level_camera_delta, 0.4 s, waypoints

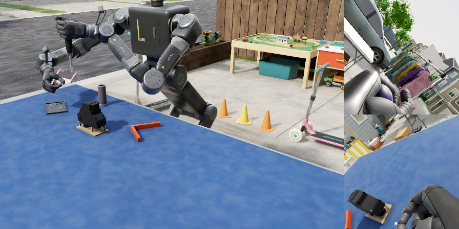R -515 532 1660, 88 34 -34, -42 19 -89, 0, tips 18 40 106, 19 52 108, 6 44 69, -10 41 62, -21 40 56. L -510 236 1655, -90 -13 42, 41 10 90, 0, tips 37 -64 103, 19 -35 71, 6 -34 70, -9 -30 66, -22 -31 61. Base. Camera 1423, 0 38 93, 100 0 0

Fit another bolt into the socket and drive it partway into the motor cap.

R513487497486489479500t500501500i500499499m500500500r500500500l500500500 L489490520499503499500t498498500i502489484m500489490r498489487l500490488 B500500500
